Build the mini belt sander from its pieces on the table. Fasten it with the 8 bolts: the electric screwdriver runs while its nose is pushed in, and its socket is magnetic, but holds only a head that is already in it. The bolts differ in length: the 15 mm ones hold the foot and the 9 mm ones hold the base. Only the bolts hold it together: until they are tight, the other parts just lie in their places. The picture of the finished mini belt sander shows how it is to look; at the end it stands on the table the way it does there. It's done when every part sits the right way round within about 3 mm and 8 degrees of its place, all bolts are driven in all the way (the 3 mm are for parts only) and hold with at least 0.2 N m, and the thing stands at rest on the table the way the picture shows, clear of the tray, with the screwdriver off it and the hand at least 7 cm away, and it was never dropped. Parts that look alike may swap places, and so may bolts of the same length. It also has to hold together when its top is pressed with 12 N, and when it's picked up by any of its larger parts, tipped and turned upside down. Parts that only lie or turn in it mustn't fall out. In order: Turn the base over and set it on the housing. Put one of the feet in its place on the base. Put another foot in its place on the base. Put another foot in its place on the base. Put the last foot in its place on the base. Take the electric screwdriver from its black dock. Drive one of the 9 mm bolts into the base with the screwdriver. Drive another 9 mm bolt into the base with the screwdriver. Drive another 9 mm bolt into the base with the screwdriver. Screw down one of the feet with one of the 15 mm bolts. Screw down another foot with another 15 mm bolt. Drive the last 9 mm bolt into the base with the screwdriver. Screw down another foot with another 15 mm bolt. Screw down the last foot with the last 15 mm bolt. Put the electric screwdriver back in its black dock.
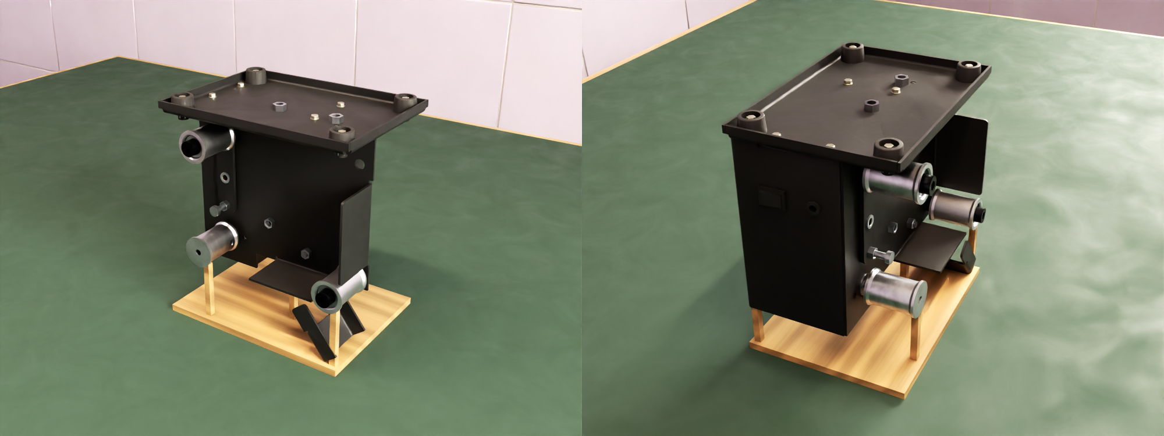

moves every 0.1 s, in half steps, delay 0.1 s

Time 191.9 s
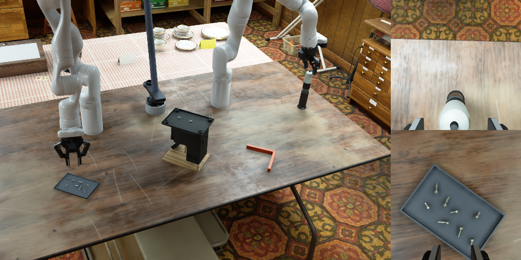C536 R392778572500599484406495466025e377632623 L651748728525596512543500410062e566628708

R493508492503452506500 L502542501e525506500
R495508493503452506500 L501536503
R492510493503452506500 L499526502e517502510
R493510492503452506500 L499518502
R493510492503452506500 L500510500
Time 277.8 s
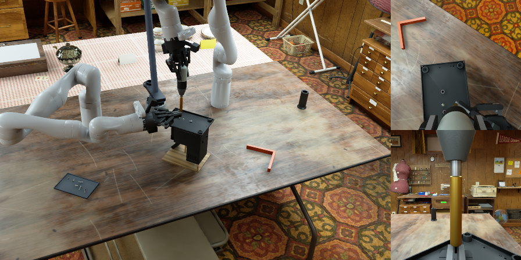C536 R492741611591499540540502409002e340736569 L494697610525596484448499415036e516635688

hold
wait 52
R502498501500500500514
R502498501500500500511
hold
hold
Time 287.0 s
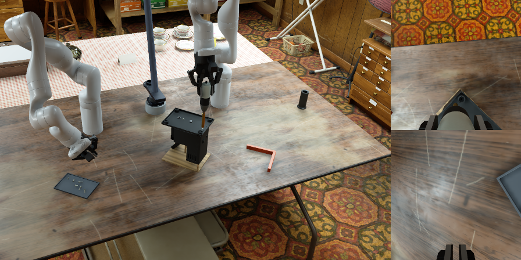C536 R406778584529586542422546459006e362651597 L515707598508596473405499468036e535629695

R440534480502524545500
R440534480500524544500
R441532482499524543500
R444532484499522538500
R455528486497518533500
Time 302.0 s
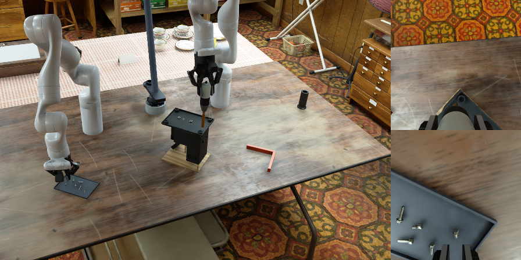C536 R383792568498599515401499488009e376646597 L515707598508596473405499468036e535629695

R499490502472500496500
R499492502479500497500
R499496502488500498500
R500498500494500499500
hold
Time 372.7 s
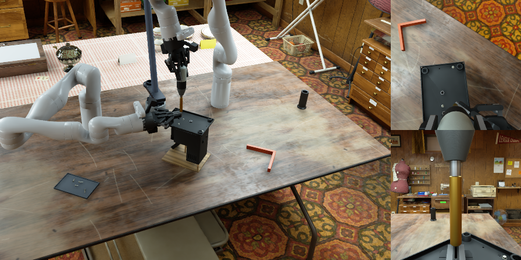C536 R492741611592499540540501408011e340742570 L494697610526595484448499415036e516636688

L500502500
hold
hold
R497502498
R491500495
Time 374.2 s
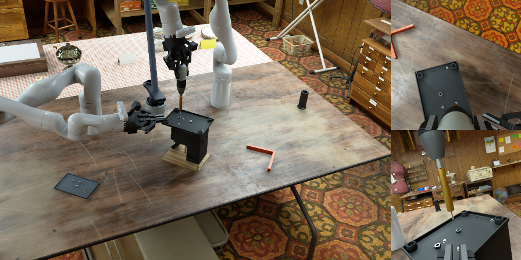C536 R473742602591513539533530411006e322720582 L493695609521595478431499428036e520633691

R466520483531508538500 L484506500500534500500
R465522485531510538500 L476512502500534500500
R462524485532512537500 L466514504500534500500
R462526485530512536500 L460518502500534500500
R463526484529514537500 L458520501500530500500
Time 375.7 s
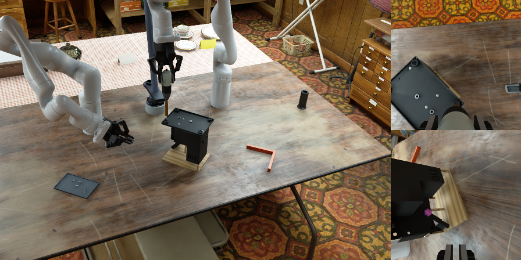C536 R443761590570566529442575469006e342656603 L478703610509595471405500468036e522631694

R463522484521530532500
R464524482521532532500
R464526482519534531500
R463528484516534532500
R463526484516534532500
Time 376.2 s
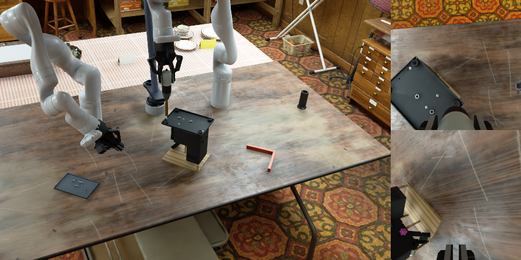C536 R434768585557579523419558503006e356646607 L478703610509595471405500468036e522631694

R463524484515536529500
R462524483514538529500
R462524483513538530500
R463524481511538529500
R463524481509540528500
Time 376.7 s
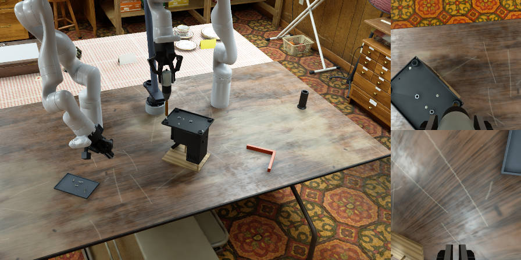C536 R424774581542589517414534538006e368640609 L478703610509595471405500468036e522631694

R462526483509540528500
R463524484507542527500
R461524484505542528500
R462522485503542527500
R464522482501542526500
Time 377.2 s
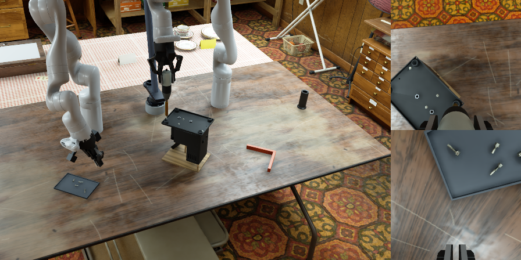C536 R414781576526596510430511570006e380638609 L478703610509595471405500468036e522631694

R464524482501542523500
R465524485499544522500
R464524486499544522500
R466522487496542523500 L500498500
R467520488497538521500
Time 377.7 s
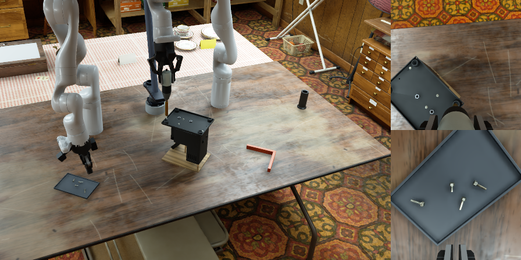C536 R405787572509600503461501592006e392638607 L478703610509595471405500468036e522631694

R473518491497532517500
R477514492498524512500
R485510494498516508500
R493506496499508506500 L500498500
hold
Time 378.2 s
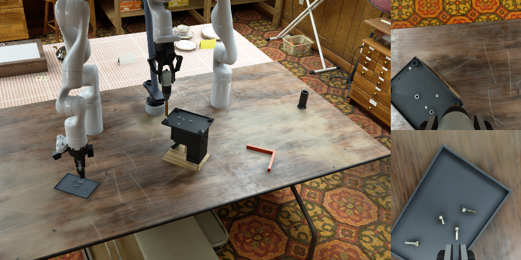C536 R399790570500600500480500598006e400639606 L478703610509595471405500468036e522632694

R500500500499500502500
R498500499
hold
hold
hold
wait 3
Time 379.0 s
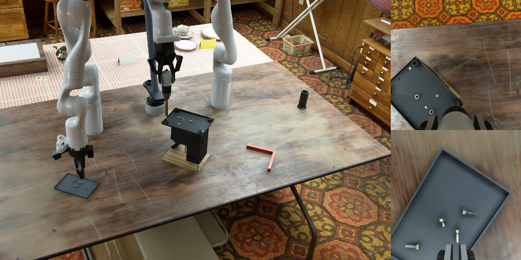C536 R399790570499600500480500598006e401639606 L478703610509595471405500468036e522632694

hold
hold
hold
hold
hold
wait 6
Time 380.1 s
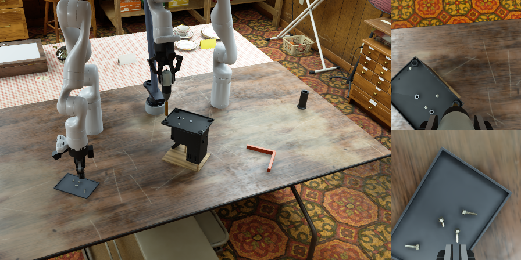C536 R399790570499600500480500598006e400639606 L478703610509595471405500468036e522632694

hold
hold
hold
hold
hold
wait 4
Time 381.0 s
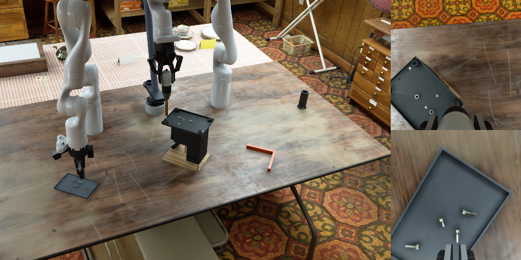C536 R399790570499600500480500598006e400639606 L478703610509595471405500468036e522632694

hold
hold
hold
hold
hold
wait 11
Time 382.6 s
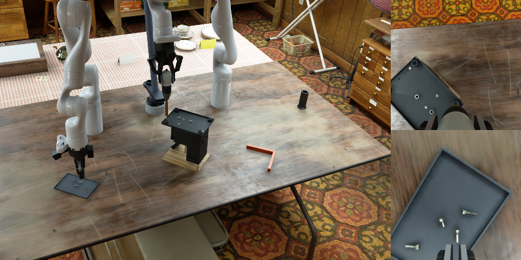C536 R399790570499600500480500598006e400639606 L478703610509595471405500468036e522632694

hold
hold
hold
hold
hold
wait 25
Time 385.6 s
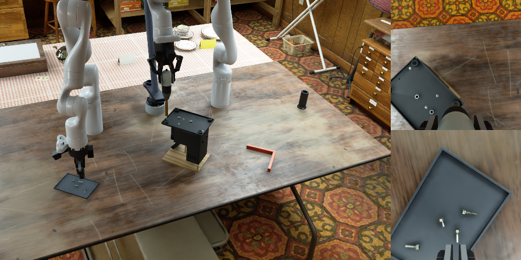C536 R399790570499600500480500598006e400639606 L478703610509595471405500468036e522632694

hold
hold
hold
hold
hold
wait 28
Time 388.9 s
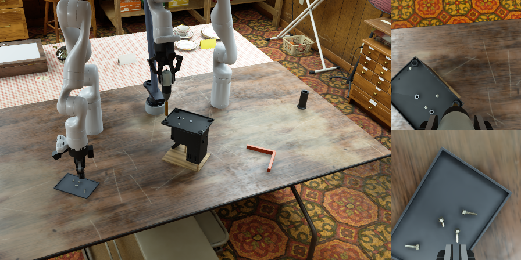C536 R399790570499600500480500598006e400639606 L478703610509595471405500468036e522632694

hold
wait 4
R502504501 L500502500
R502510501 L497506501
R501514503 L497508501
R502512501 L499508502
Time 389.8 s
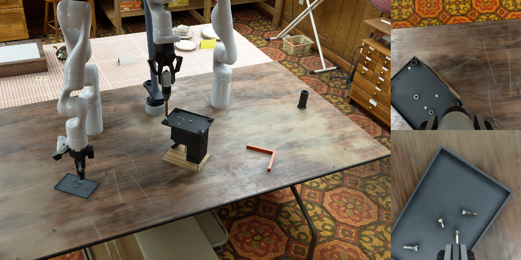C536 R400792570499600500480500598006e401640604 L478704610509595471405499468036e522632694

R502510501 L500506500
R502512501 L500506500
R501512503 L500504500
R499512502500498500500 L500506500
R500512500 L498506499
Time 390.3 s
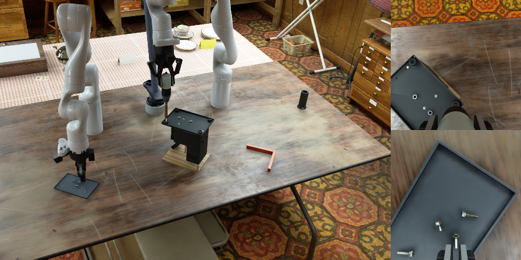C536 R400795570499600500480500598006e401642602 L478706610509595471405500468036e522632694

R501512498 L500506500
R501512498 L500506500
R501510498 L500508500
R500506500 L498504499
R500506500 L500504500
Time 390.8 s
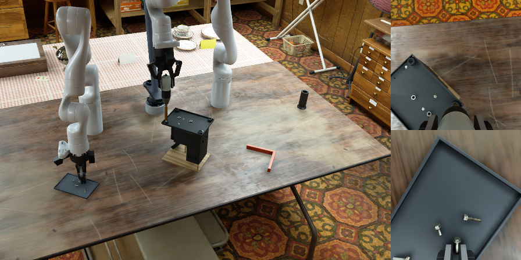C536 R400797570499600500480500598006e401643600 L478708610509595471405500468036e522632694

hold
L500502500
hold
hold
hold
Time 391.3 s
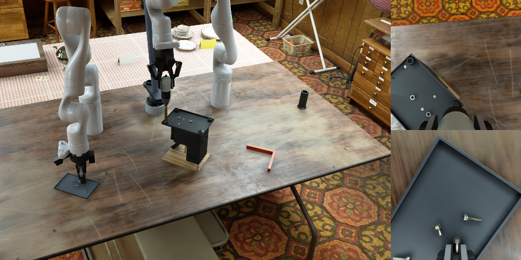C536 R400797570499600500480500598006e401643600 L478709610509595471405499468036e522632693

R500506500500500500495
hold
hold
hold
hold
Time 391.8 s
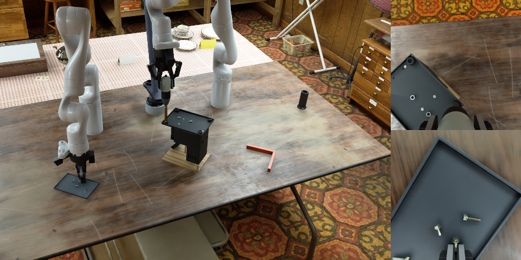C536 R400797570499600500480500598002e401643600 L478709610509595471405499468036e522632694

hold
hold
hold
hold
L499500502
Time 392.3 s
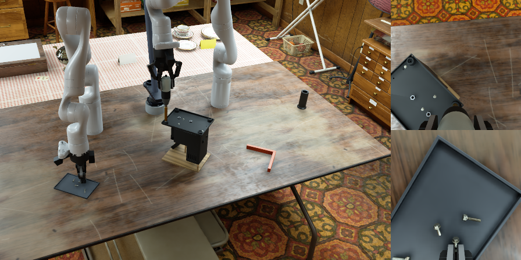C536 R400797570499600500480500598002e401643600 L478709610509595471405499468036e522632694

Le494500506
L500502500
hold
L500504500
L500508500
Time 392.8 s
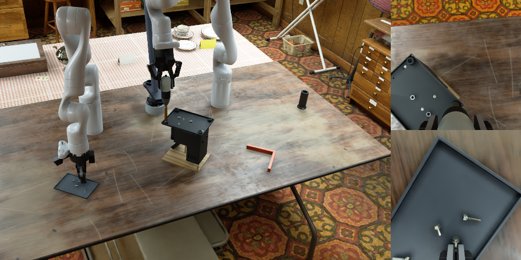C536 R400797570499600500480500598002e401643600 L478709610509595471405499468036e522632694

L500510500
L500512500
L500512500
hold
hold
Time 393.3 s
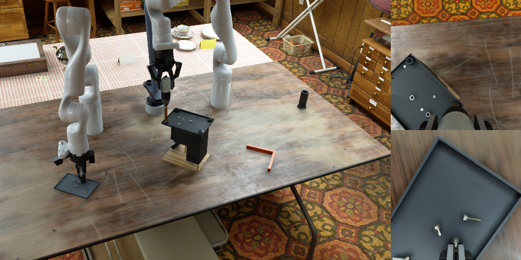C536 R400797570499600500480500598002e401643600 L478710610509595471405499468036e522632694

hold
L500510500
hold
hold
hold
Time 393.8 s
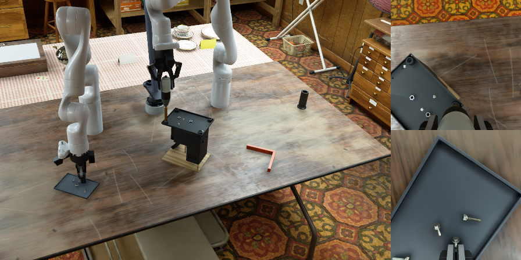C536 R400797570499600500480500598002e401643600 L478710610509595471405499468036e522632694

L500510500
hold
hold
L500510500
hold
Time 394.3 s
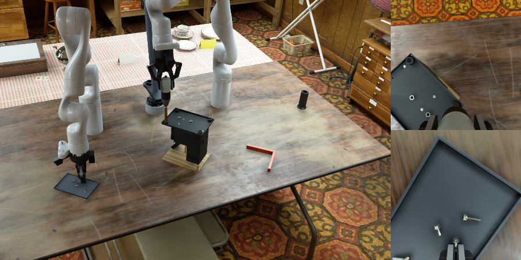C536 R400797570499600500480500598002e401643600 L478710610509595471405499468036e522631694

L503510499
hold
hold
L500510500
hold
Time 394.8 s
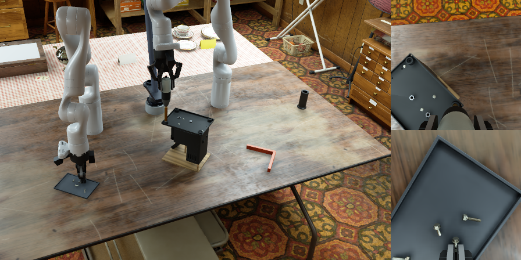C536 R400797570499600500480500598002e401643600 L478710610509595471405499468036e522631695

L500512500
hold
hold
hold
L500510500
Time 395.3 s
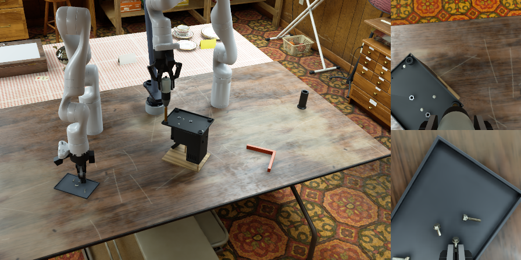C536 R400797570499600500480500598002e401643600 L478710610509595471405499468036e522631694

hold
hold
hold
hold
hold
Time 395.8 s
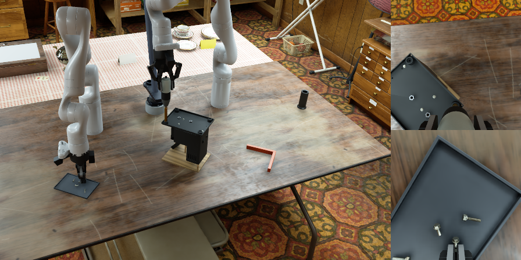C536 R400797570499600500480500598002e401643600 L478710610509595471405499468036e522631694

hold
L500510500
hold
hold
hold
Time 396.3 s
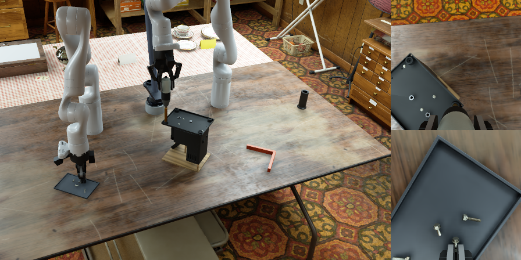C536 R400797570499600500480500598002e401643600 L478711610509595471405499468036e522631694

L500510500
hold
L500510500
hold
hold
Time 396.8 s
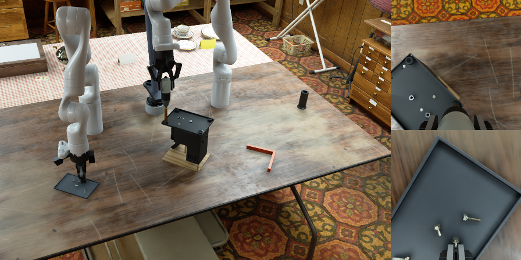C536 R400797570499600500480500598002e401643600 L478711610509595471405499468036e522631694

L498510499
hold
hold
L500510500
hold
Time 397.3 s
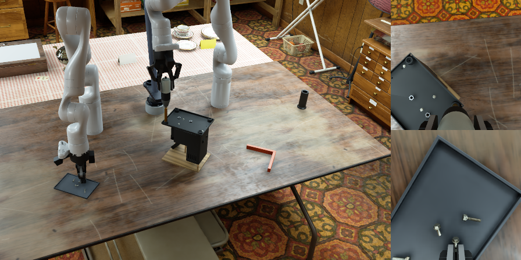C536 R400797570499600500480500598002e401643600 L478711610510595471405500468036e521632694

hold
L500510500
hold
hold
L500510500
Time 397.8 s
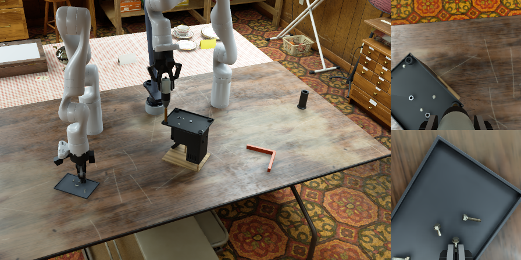C536 R400797570499600500480500598002e401643600 L478711610509595471405500468036e522632694

hold
hold
L500510500
hold
hold
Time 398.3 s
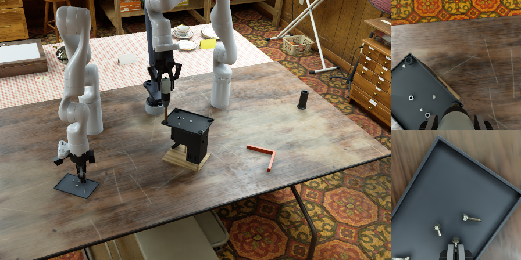C536 R400797570499600500480500598002e401643600 L478711610510595471405500468036e521632694

hold
hold
hold
hold
hold
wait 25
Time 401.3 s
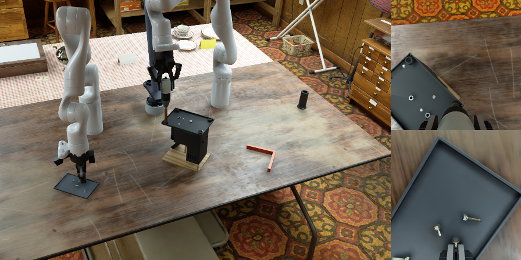C536 R400797570499600500480500598002e401643600 L478711610509595471405499468036e522632694

hold
hold
hold
hold
hold
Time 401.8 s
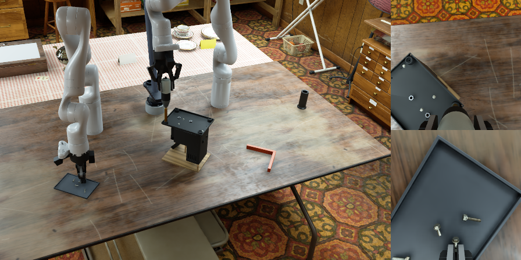C536 R400797570499600500480500598002e401643600 L478711610509595471405499468036e522632694

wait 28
R500502500 L500508500
R500498500 L500504500
R500490500500498500500 L498500499
R503482502501496498500 L500494500
R510474503501490494500 L500488500
R518472508503482490500 L503476502500502500500
R525468509502474488500e458482525 L508460502502506501500
